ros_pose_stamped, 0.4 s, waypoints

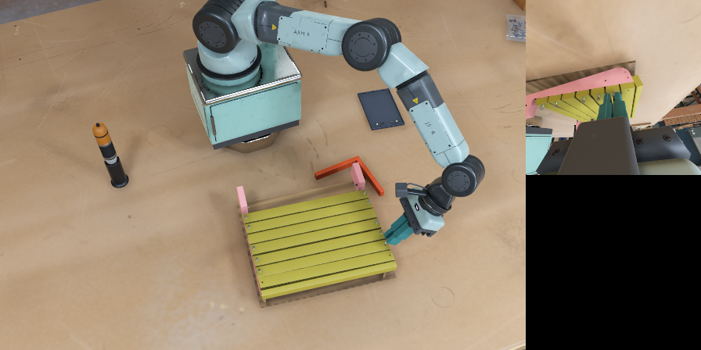R 524 178 90, -7 -55 -83, 99 -12 0, 6. Camera 1105 -281 1219, -60 17 -78, 33 94 -5
pose: {position: {x: 0.5237, y: 0.1778, z: 0.0898}, orientation: {x: 0.715, y: 0.635, z: -0.219, w: 0.193}}
gripper: {position: 0.0062}

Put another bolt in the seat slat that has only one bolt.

pose: {position: {x: 0.5238, y: 0.1776, z: 0.0877}, orientation: {x: 0.716, y: 0.634, z: -0.219, w: 0.193}}
gripper: {position: 0.0051}
